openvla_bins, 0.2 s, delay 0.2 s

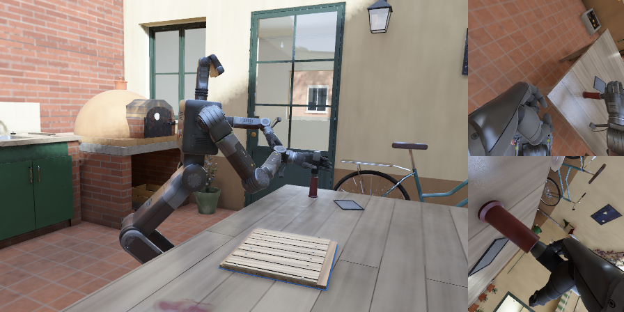R 429 59 1714, 64 23 -74, 74 7 66, 96, tips 15 -12 123, 21 106 124, 4 106 125, -13 107 121, -28 102 103. L 259 -39 2101, -10 51 -86, -67 -67 -32, 4, tips 17 -33 107, 18 -61 108, 6 -43 74, -10 -40 66, -21 -39 60. Base. Camera 1198, 3 -99 -14

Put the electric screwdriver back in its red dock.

113 122 143 128 128 128 255 128 128 128 128 128 128 128 128 128 128 128 128 128 128 128 128 128 128 128 128 128 10 128 128 128 128 128 128 128 128 128 128 128 128 128 128 128 128 128 128
